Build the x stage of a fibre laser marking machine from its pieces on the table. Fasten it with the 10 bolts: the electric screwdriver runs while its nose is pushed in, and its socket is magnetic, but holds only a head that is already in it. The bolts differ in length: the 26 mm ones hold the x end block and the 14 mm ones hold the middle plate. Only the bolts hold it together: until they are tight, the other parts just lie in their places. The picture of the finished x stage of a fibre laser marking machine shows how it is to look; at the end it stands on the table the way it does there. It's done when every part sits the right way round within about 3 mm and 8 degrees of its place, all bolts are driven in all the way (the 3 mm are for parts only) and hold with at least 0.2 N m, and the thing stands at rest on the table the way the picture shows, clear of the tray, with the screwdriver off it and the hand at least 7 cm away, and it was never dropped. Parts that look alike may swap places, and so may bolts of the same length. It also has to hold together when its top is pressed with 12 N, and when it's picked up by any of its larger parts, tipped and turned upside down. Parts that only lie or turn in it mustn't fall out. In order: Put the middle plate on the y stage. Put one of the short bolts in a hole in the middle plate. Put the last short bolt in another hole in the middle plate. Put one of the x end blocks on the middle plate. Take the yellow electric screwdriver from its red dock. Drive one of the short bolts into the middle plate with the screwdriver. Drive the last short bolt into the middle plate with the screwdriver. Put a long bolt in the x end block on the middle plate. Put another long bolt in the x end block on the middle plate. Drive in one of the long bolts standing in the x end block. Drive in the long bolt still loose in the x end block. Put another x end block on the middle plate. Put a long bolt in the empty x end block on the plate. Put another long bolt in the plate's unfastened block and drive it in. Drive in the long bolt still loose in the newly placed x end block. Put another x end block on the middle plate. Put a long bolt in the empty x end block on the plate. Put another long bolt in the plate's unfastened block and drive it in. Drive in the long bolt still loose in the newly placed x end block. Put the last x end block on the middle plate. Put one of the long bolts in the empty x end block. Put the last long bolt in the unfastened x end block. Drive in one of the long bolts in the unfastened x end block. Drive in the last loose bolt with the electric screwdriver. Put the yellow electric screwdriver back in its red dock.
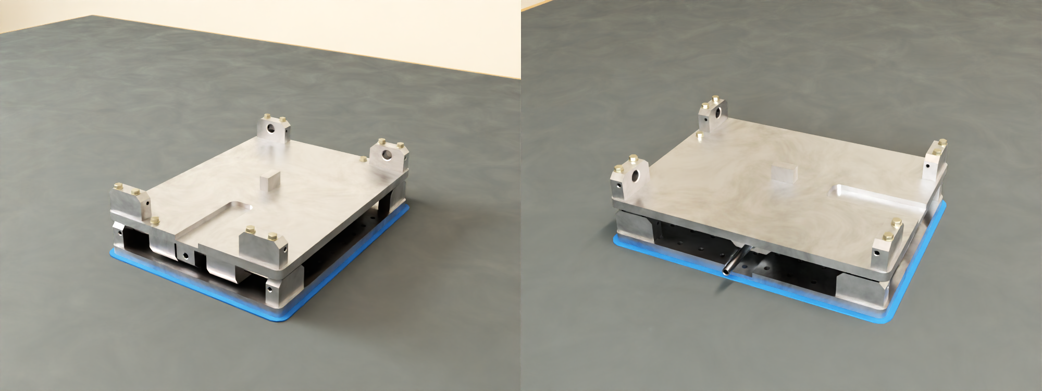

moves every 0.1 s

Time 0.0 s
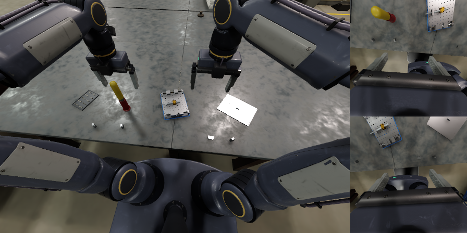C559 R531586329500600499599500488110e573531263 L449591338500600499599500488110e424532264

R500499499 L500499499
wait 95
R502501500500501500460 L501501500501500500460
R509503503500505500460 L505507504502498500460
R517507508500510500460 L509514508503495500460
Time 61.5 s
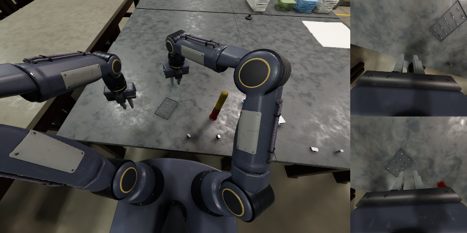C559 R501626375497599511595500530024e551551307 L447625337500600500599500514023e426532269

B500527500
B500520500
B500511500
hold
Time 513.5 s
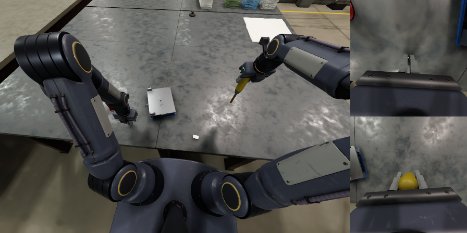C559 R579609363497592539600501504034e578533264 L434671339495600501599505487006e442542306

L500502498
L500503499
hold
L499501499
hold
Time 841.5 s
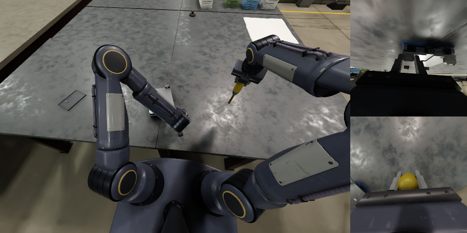C559 R578611361521591536585500448034e570531266 L497661354487571569402499482031e454561328

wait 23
L500500499500500500514
L500500499500500500509
hold
hold
hold
hold
hold
hold
hold
hold
hold
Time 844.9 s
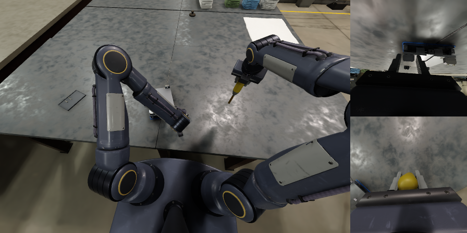C559 R578611361521591536585500448034e570531266 L497661354487571569402499482040e455561328

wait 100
L499499499
L499491499501498500500
L498482499501495500500
L489474501502491500500
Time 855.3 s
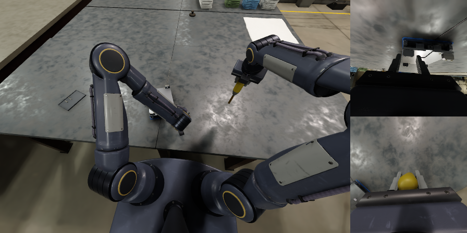C559 R578611361521591536585500448034e570531266 L496656354483570569403499477040e454559326

L477471503503487501473
L465471506504485501500
L458474509504485501500
L452478511503484502500e474487485
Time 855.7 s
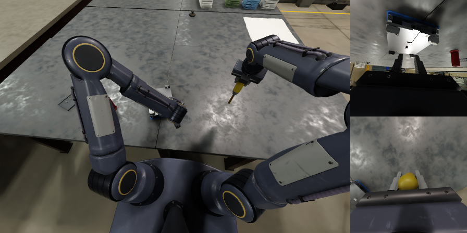C559 R578611361521591536585500448034e570531266 L481644358468566568409500457023e447551319

L451482511503484502500
L455485509503485502500
L460488507504485503500
L470492506503488502500
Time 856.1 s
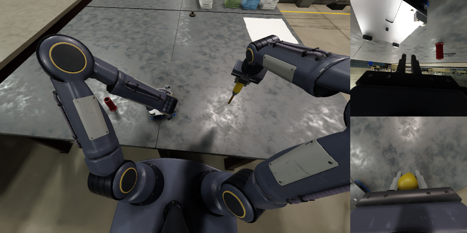C559 R578611361521591536585500448034e570531266 L463639362451562562421499439013e439547314

L478494505502491502500
L488496503501495501500
L495498500
hold
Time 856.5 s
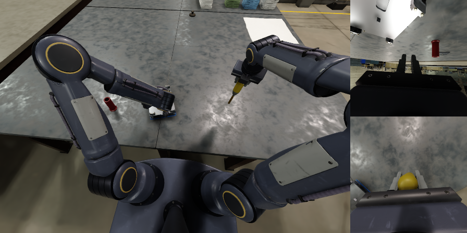C559 R578611361521591536585500448034e570531266 L459638363447561559425499434013e437547313

hold
hold
B500503500
B500511500
L499500499 B500521500
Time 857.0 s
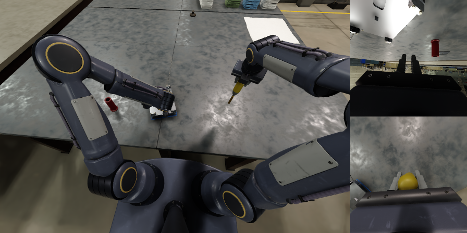C559 R578611361521591536585501448034e571531266 L459638363447561559425499434013e437547312

B500530500
B500538500
B500545500
B500553500
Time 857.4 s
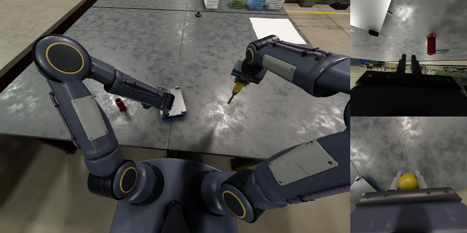C559 R578611361521591536585500448034e573531266 L459638363447561559425499434013e439547312

B499559500
B499563500
B500569500
B500571500
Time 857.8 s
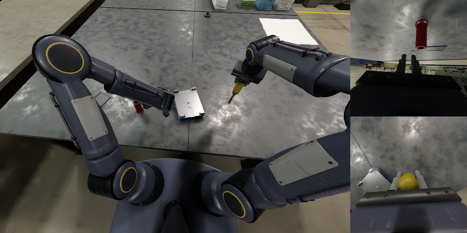C559 R578611361521591536585500448034e574531266 L459638363447561559425499434013e441547312

B500571499
B500570499
B500570500
B499568500
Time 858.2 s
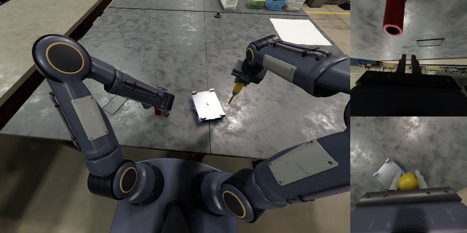C559 R579611361522591536585500448034e574531266 L459638363447561559425499434013e441547312

B499562500
B500558500
B500552500
B500546500
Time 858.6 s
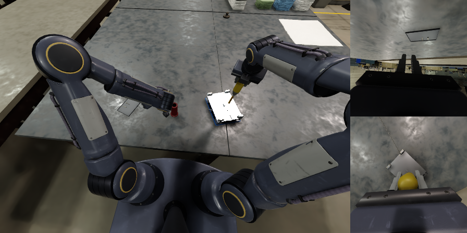C559 R579611361522591536585500448034e573531266 L459638363447561559425499434013e440547312

B500538500
B500528500
B500520500
B500510500
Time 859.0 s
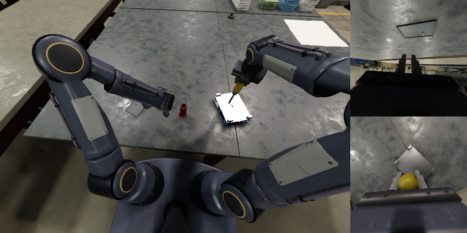C559 R579611361522591536585500448034e572531266 L459638363447561559425499434013e438547312

hold
hold
hold
hold
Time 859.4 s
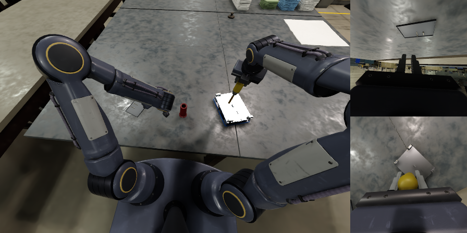C559 R578611361521591536585500448034e570531266 L459638363447561559425499434013e437547313

hold
hold
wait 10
R503498498 L497501500500499500500
R510497495 L489504501501497500500
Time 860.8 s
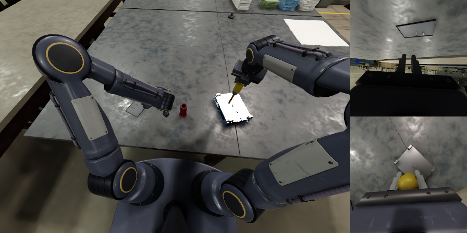C559 R579611361521591536585500448034e571531266 L459638363447561559425499434013e437547313

R520496492 L481509503501495501500
R531495489 L473515504501493501500
R539496488 L468520505502492502500
R543497486500499500500 L468524506502491502500
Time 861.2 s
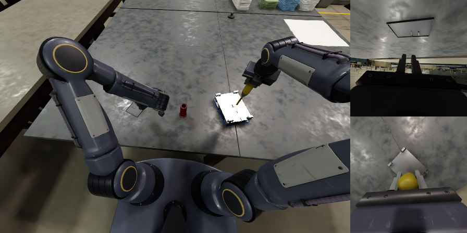C559 R591610357521591536586500448034e574531262 L448644365440559555432499427013e436550316

R546497485 L470528506502491502500
R545496485 L473531505502491501500
R546496484 L476533503502491501500e498528523
R547497483 L483533502501491502500
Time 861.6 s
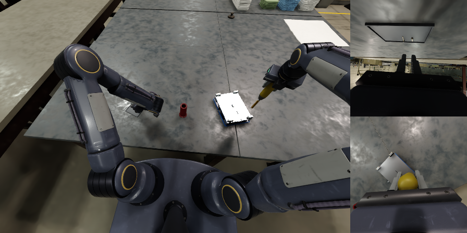C559 R610609351521591536586501449034e578532258 L437658368432556548442500418013e435560325

R547496484 L490527501501492502500
R547495485 L496518500502492502500
R545494487 L498509499501493502500
R542495487500499499500 L500504499
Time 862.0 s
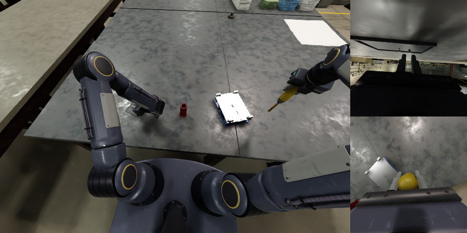C559 R630608345520591536586501449034e581533258 L434666368425553540452499412013e438569332

R537496488 L499502499500499500500
R528496490
R518497493
hold
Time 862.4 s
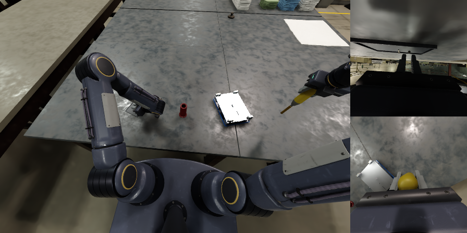C559 R643607341521591536587500450034e582534261 L434667368425553539453499412013e438570332

R501498498
hold
hold
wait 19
L499501500
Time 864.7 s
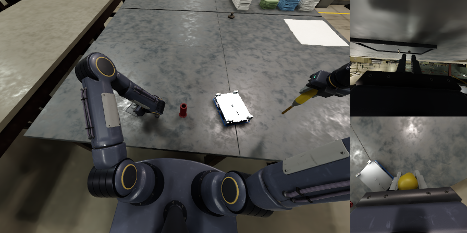C559 R643607341521591536586500450034e583534261 L434667368425553539453499412013e438570332

L498504499
L498506499
L498505499
L499503499
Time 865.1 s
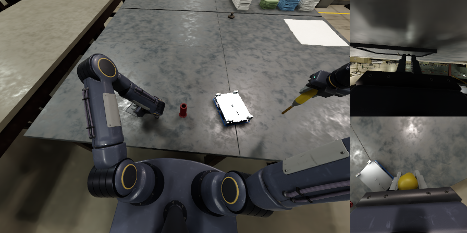C559 R643607341521591536586500450034e583534261 L433669368425553539453499412013e438572333

L499502499
hold
hold
L500500500500500500487
hold
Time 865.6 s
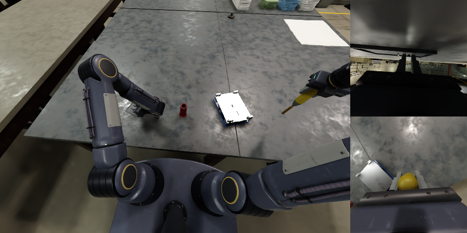C559 R643607341521591536586500450034e583534261 L433669368425553539453499412013e438572333

hold
hold
hold
hold
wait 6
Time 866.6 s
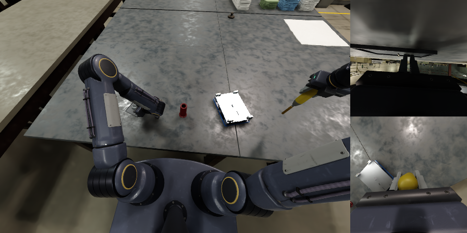C559 R643607341521591536586500450034e583534261 L434669368425553539453499412006e439572333

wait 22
L499494499
L499484498
L505472498499498496500e491479485
L513464497497495492500
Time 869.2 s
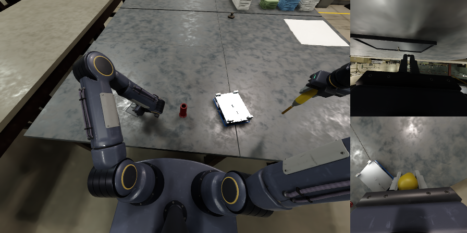C559 R643607341521591536586500450034e583534261 L434664368426554539454500411006e437567330

L525464496495492490500
L539470494495492490500
L548476493496492489500
L552480493496493489500e513496500
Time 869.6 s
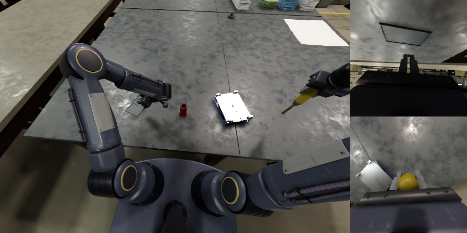C559 R643607341521591536586500450034e583534261 L449650366431568526464500407006e438558324

L551485493497493489500
L552488493497492489500
L552489493497492489500
L551490493497493489500
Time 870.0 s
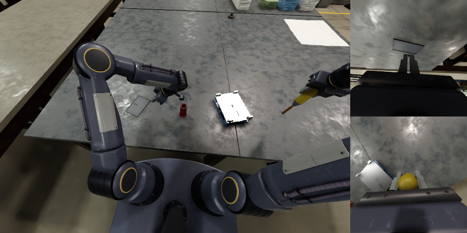C559 R643607341521591536586500450034e582534261 L472645363440579516475500403006e445558325

L552491493498493488500e518507507
L552492492499493488500
L553493491499492488500
L553494491499492488500
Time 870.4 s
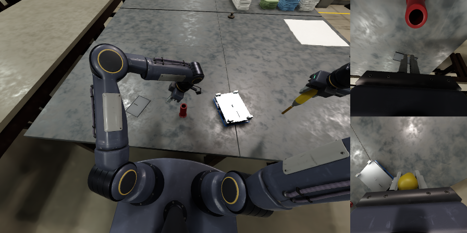C559 R643607341521591536586500450034e582534261 L494642360453588508485501401006e454561328

L553495492499493488500e523510505
L554495493500493488500
L554495493500493488500
L551497492500493488500
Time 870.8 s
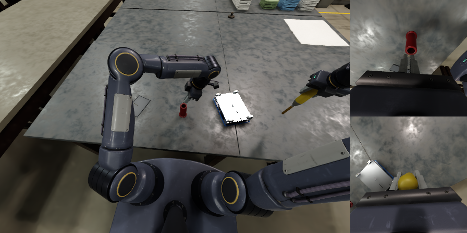C559 R643607341521591536586500450034e582534261 L514640357466594503495501400006e465564329

L552498492501492488500e523510502
L552498491501492488500
L552498491502493488500
L553499490502493488500
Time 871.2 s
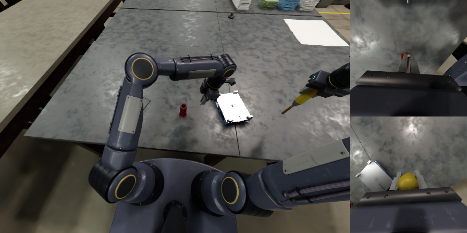C559 R643608341521591536586500450034e582534261 L539639353484599501508502400006e475568329

L554499490502492488500
L553499491503492488500e527512495
L552499492503493488500
L552501492503493488500
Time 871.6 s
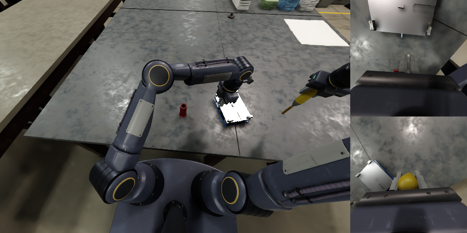C559 R643607341521591536586500450034e582534261 L562639349500600503519503402006e487572326

L553502492504492488500
L553502493504492489500
L554503492505493489500
L554504491505493488500
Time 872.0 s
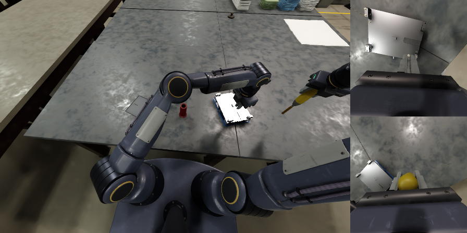C559 R643607341521591536586500450034e582534261 L586640346515598509531504405006e501578319

L552507491505493489500
L551510491506492489500
L540516493507492489500e521519486
L525520496507492489500
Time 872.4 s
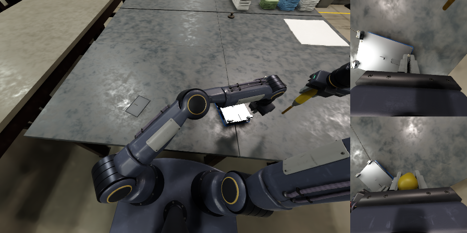C559 R643607341521591536586500450034e582534261 L606645342528594519542505409006e513586311

L511519499505493490500
L502512500504495492500
L498507500
L497504500
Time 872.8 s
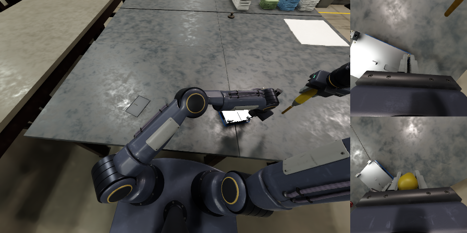C559 R643607341521591536587500450034e582534261 L610652342537589527550505413006e512585313

hold
L498500499
hold
L498499499501500499500
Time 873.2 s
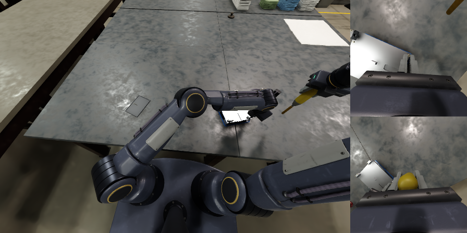C559 R643607341521591536586500450034e582534261 L609652342537589526549505413006e512585313

hold
hold
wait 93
L499500500
hold
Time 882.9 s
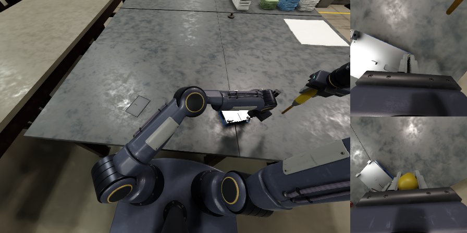C559 R643607341521591536586500450034e582534261 L609652342538589527549506413006e511584313

L499500499
hold
L498500499
L498500499
hold
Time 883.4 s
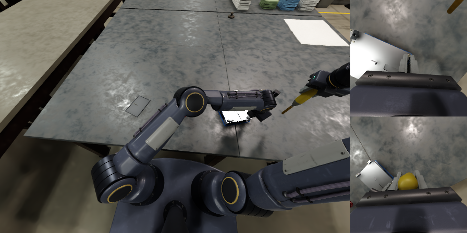C559 R643607341521591536586500450034e582534261 L609653342538589527549506413006e511585313

L499500499
hold
L499500499
L499500499
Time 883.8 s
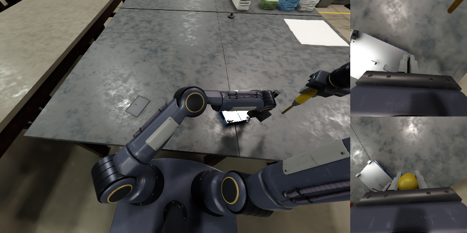C559 R643607341521591536586500450034e582534261 L609653342538589527549506413006e511585313

hold
L499500499
hold
L499500499
L499501499
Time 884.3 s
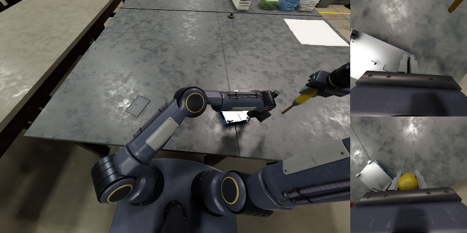C559 R643607341521591536586500450034e582534261 L609654342538589527549506413006e511585313

L498503499
L498504499
L499504499
L499503499
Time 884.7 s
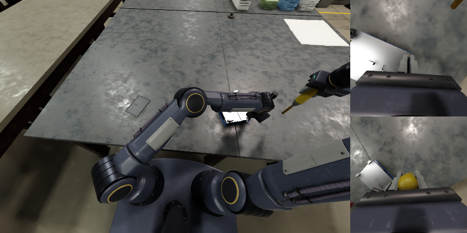C559 R643607341521591536586500450034e582534261 L609656342537589527549506413006e511586314

L499503499
L499502499
hold
hold
